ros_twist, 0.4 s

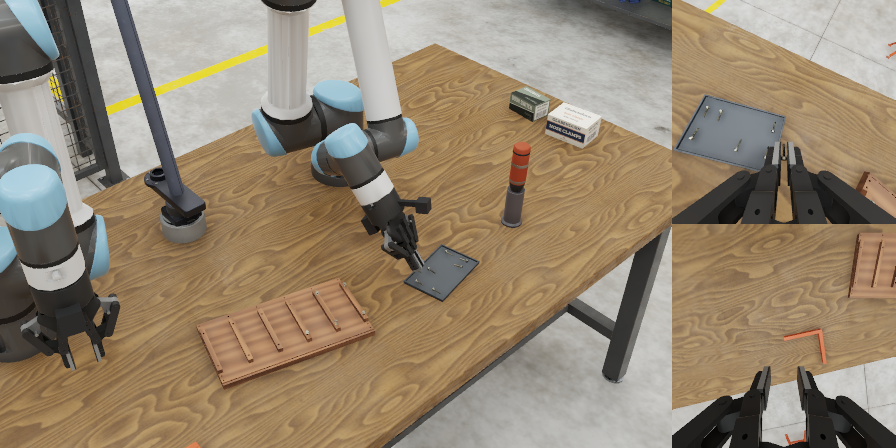R 481 -421 301, 1 0 -100, 27 96 0, 30. L 486 248 84, 56 15 -81, 42 -90 13, 6. Camera 1312 -626 1140, -60 49 -63, 65 76 -2

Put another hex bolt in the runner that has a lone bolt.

right_twist: {linear: {x: 0.000, y: 0.001, z: 0.000}, angular: {x: 0.00, y: 0.00, z: 0.00}}
right_gripper: {position: 0.030}
left_twist: {linear: {x: -0.092, y: -0.181, z: 0.032}, angular: {x: -0.67, y: 0.69, z: 0.44}}
left_gripper: {position: 0.000}
